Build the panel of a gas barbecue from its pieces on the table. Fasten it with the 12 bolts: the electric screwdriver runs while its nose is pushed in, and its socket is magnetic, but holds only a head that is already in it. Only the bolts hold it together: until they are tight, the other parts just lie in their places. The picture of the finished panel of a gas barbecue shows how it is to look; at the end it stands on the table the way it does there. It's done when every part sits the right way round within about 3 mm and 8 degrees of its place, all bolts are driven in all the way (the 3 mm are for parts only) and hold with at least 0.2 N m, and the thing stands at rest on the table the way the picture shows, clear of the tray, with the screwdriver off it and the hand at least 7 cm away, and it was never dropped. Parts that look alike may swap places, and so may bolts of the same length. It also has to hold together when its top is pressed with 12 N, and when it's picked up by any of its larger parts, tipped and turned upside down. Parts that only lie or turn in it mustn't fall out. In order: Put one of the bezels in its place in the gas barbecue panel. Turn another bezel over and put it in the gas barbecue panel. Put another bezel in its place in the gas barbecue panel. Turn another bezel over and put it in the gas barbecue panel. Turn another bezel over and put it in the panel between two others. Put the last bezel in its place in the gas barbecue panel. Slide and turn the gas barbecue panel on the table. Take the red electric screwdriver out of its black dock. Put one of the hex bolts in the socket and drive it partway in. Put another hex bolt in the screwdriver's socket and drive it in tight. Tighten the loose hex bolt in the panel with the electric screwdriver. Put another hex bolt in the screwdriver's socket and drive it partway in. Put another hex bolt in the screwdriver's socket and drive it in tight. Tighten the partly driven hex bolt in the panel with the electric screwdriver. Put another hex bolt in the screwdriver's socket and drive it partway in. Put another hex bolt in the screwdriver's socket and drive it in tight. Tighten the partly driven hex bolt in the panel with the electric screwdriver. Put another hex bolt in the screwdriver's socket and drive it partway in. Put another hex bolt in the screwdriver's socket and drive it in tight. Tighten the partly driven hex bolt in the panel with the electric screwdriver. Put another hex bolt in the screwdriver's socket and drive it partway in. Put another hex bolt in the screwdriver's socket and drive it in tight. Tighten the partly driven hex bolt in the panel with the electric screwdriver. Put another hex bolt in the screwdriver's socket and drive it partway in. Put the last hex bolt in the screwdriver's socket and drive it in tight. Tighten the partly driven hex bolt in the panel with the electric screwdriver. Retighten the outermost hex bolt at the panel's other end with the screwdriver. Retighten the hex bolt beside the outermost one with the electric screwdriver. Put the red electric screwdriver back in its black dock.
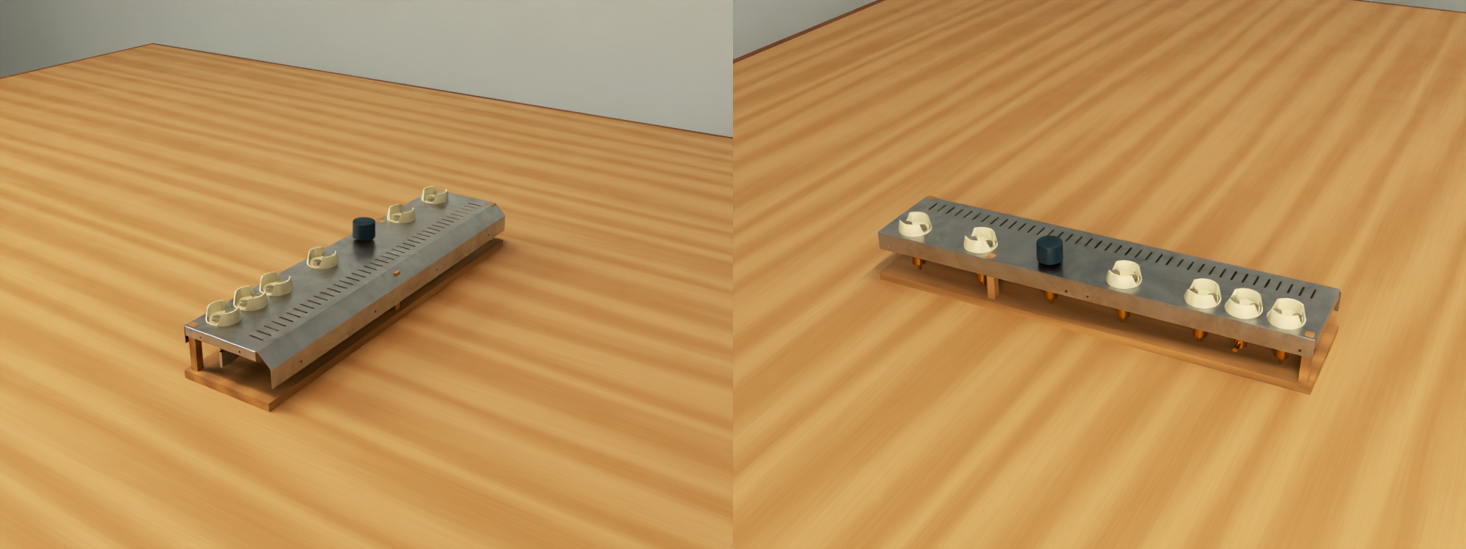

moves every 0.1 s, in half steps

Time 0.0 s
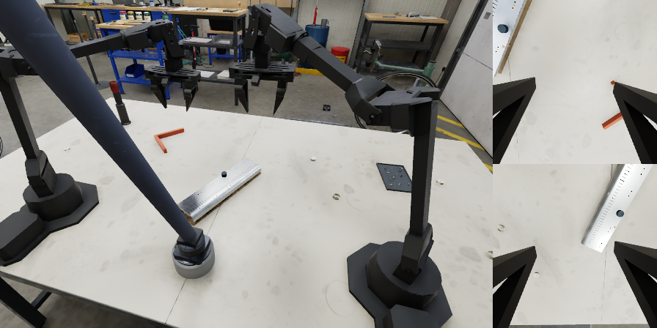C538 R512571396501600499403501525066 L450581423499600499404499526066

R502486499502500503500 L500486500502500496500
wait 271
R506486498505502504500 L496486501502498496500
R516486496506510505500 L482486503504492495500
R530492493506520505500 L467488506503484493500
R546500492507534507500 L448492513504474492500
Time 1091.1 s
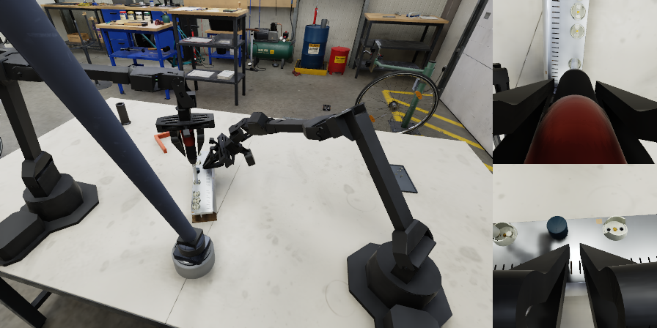C538 R467631418428569491489502599008 L463604396505600496401505490035

hold
hold
hold
hold
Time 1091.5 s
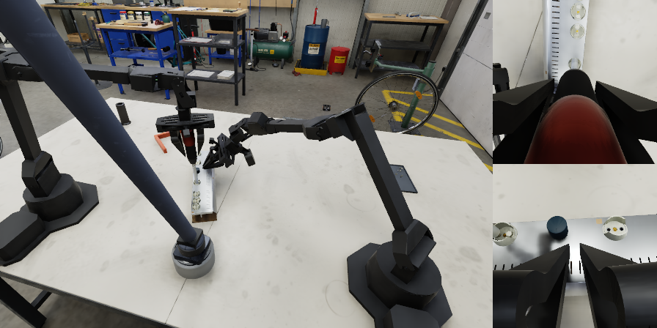C538 R467631418428569491489502599008 L463604396505600496401505490035

hold
hold
hold
hold
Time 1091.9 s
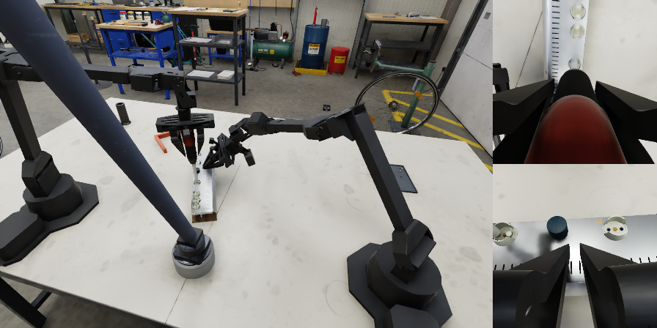C538 R467631418428569491489502599008 L463604396505600496401505490035

hold
hold
hold
hold
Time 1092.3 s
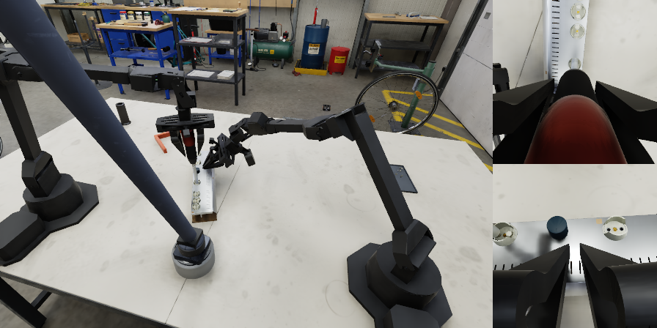C538 R467631418428569491489502599008 L463604396505600496401505490035

hold
hold
hold
hold
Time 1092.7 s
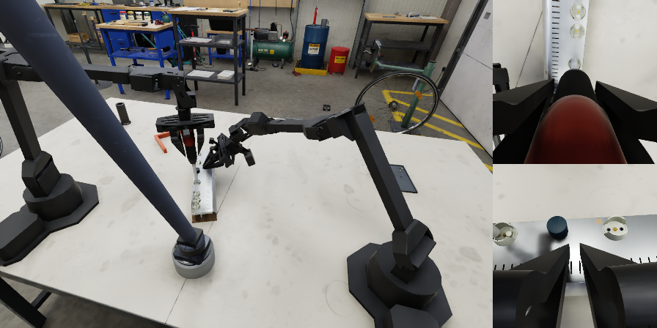C538 R467631418428569491489502599008 L463604396505600496401505490035

hold
hold
hold
hold
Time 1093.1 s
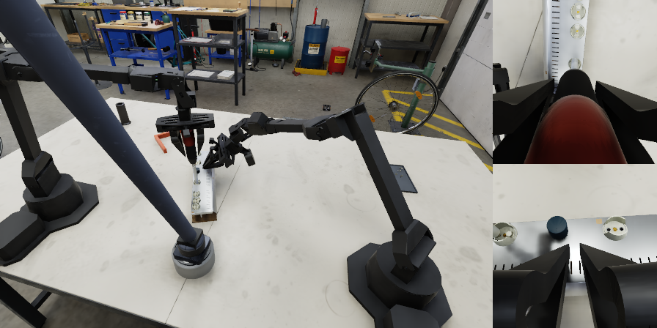C538 R467631418428569491489502599008 L463604396505600496401505490035

hold
hold
L502490499500500497500
L503498500
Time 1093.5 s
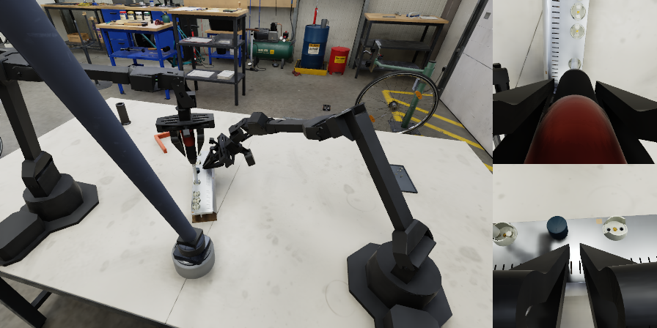C538 R467631418428569491489502599008 L463604396505600496401505490035

L502506499500500500500
L499516498499500506500
L499518498
hold
